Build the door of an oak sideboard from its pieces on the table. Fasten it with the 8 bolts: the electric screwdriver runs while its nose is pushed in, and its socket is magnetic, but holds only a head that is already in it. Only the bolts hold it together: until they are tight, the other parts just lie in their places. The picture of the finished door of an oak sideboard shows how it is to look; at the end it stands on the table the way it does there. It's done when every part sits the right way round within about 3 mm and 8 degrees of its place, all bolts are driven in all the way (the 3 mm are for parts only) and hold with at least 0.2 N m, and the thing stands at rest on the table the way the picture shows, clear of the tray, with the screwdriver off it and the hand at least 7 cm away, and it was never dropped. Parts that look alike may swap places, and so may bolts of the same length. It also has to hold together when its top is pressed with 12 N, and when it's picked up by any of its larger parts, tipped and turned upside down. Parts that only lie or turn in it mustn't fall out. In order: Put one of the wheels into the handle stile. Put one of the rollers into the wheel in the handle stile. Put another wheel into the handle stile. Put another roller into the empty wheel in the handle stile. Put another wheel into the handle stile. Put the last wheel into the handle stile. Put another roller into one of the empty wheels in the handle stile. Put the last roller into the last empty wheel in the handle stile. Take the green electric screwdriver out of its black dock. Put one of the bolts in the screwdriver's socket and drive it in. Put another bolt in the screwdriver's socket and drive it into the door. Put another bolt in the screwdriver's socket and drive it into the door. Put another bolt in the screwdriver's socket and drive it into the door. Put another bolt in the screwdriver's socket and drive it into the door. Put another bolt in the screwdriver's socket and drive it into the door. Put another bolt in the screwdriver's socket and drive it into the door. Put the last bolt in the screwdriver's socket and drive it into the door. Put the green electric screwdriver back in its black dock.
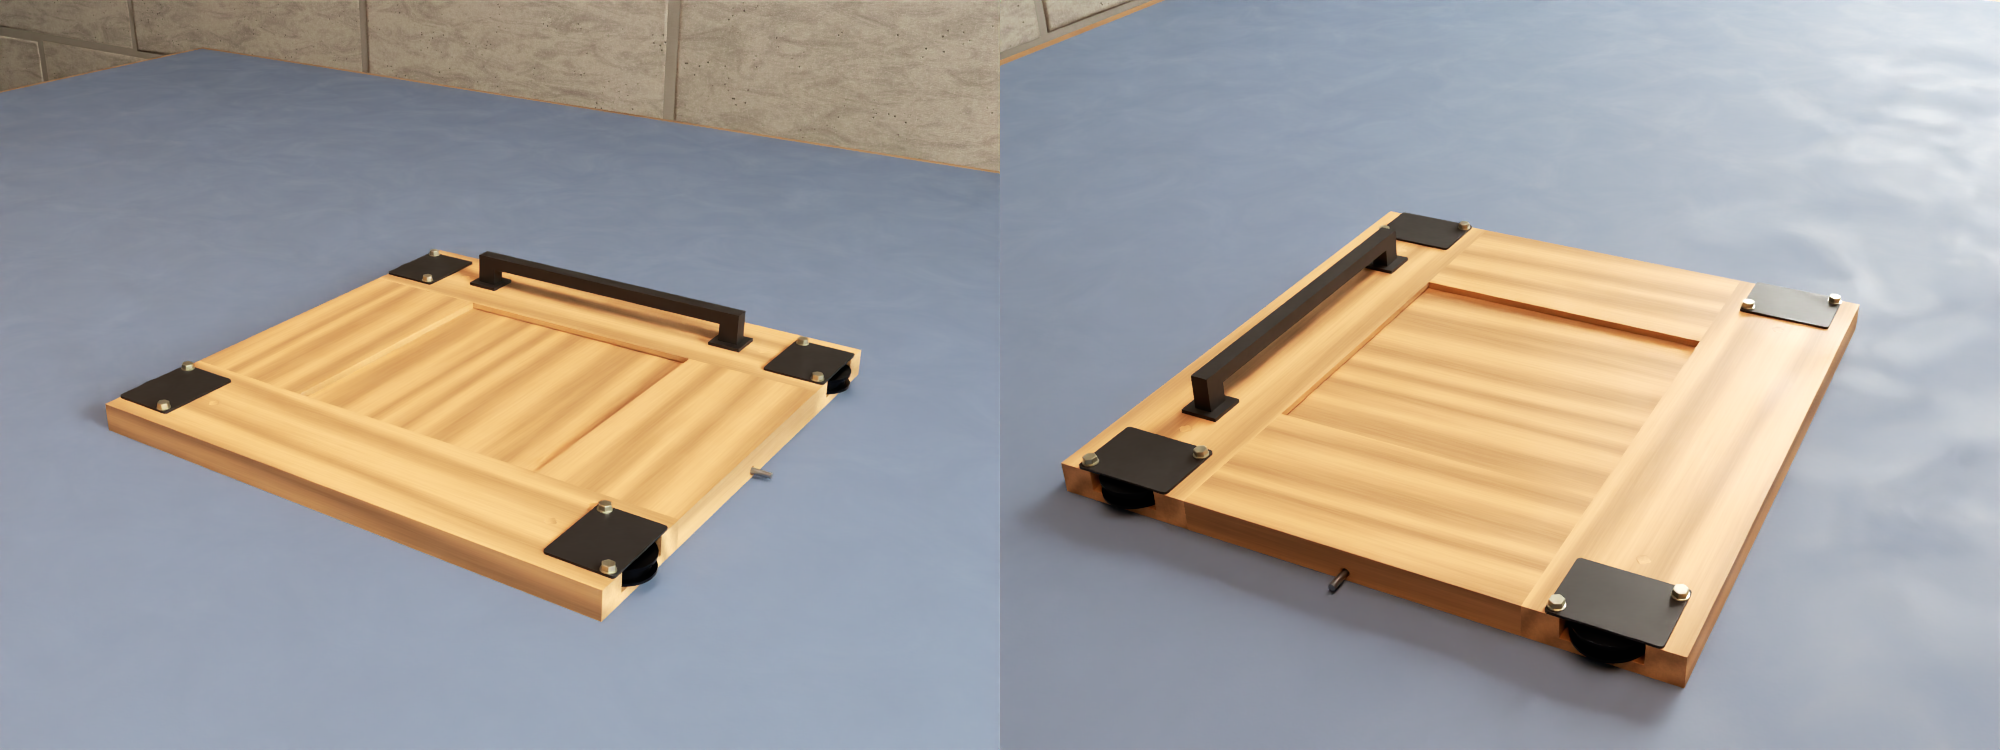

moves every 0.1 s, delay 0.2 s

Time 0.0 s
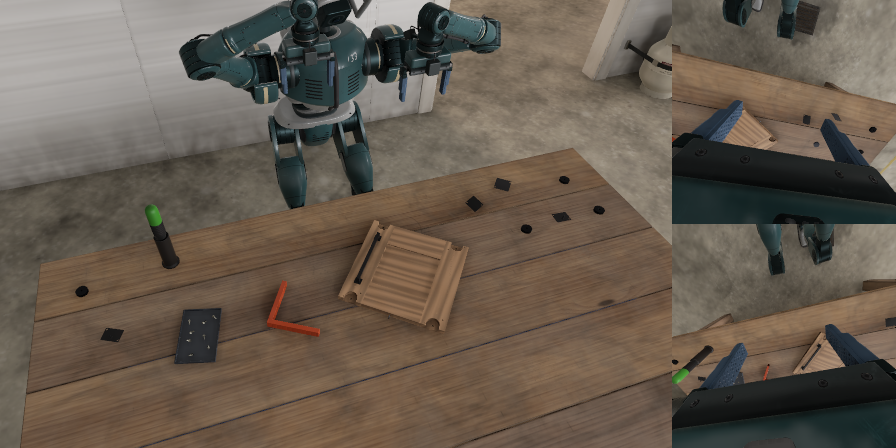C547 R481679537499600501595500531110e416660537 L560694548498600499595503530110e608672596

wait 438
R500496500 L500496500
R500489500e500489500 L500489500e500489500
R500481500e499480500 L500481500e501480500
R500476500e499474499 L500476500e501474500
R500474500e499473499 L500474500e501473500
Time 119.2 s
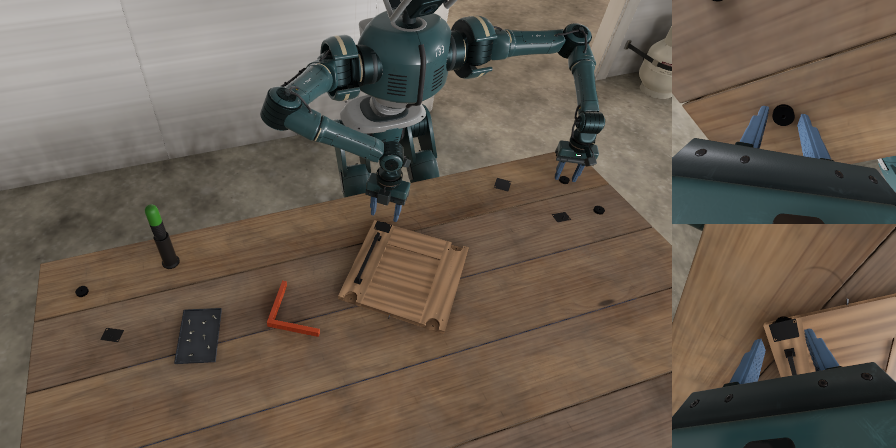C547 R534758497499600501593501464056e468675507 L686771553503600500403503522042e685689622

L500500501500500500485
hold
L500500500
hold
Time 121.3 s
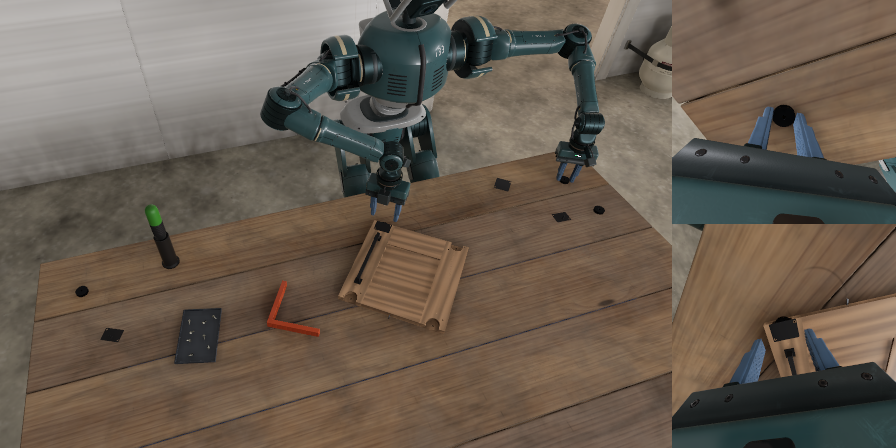C547 R534758497499600501593501464056e468675507 L686771553503600501403503522030e685689622

L490483494
L483480489
L476480484
L470484479
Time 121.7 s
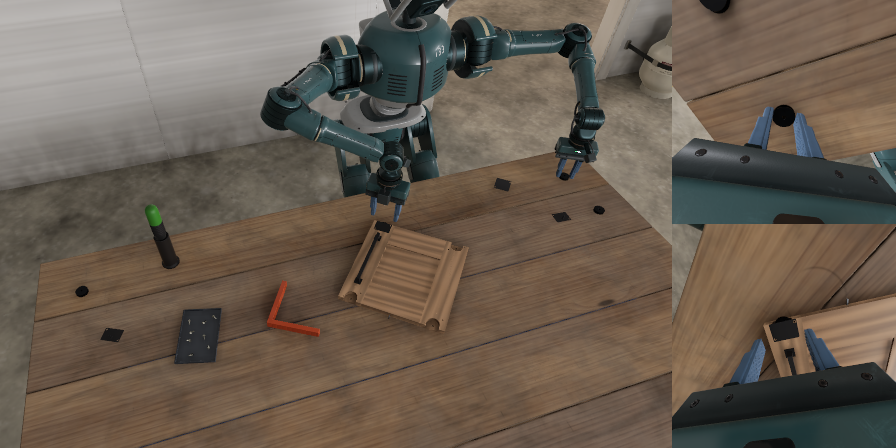C547 R534758497499600501593501464056e468675507 L682764550504600500403503522030e685688621

L465488476
L463491473
L463492472e498490463
L464494473
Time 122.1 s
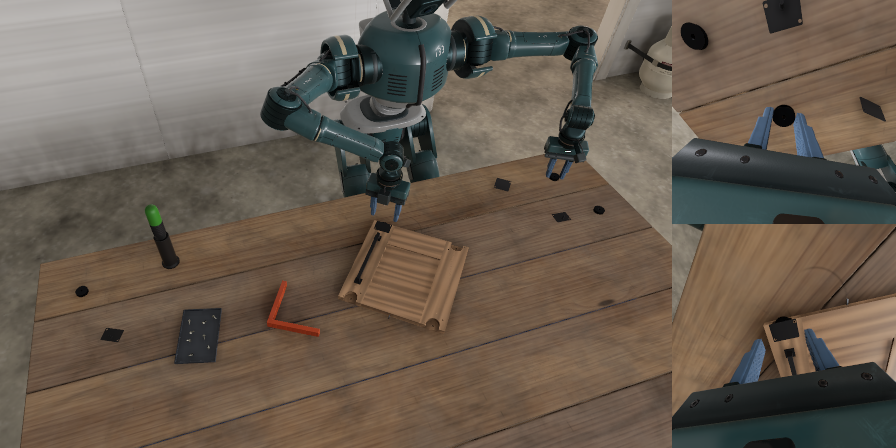C547 R534758497499600501593501464056e468675507 L669759542504600501403504522030e686686613

L463495473
L462496473
L461496472e487492459
Re500499500 L461497473
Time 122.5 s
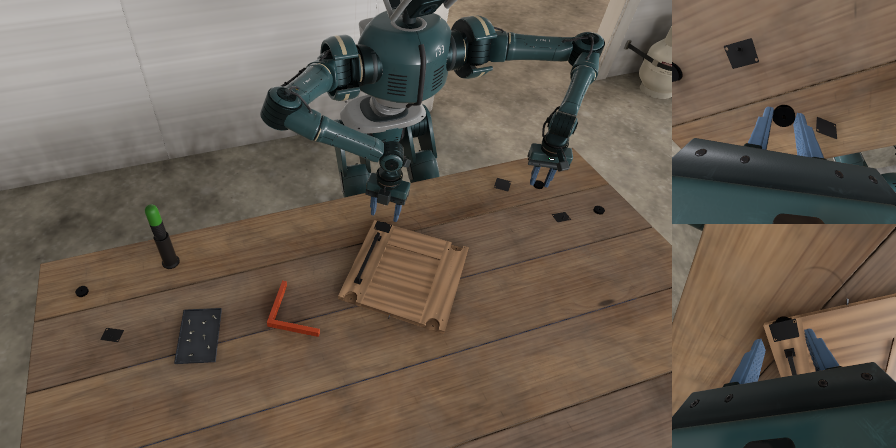C547 R534758497499600501593501464056e468675507 L653756529504600501403504522030e684682595

L461498473
L460500472
L461502471
L462499471
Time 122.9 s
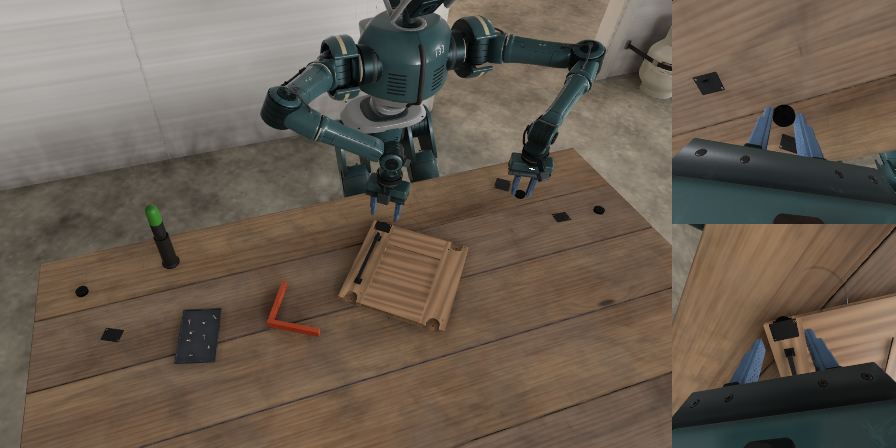C547 R534757497499600501593501464056e468674507 L635755517504600501403504522030e677679576

L464498472
L464498473
L463499473
L463502472
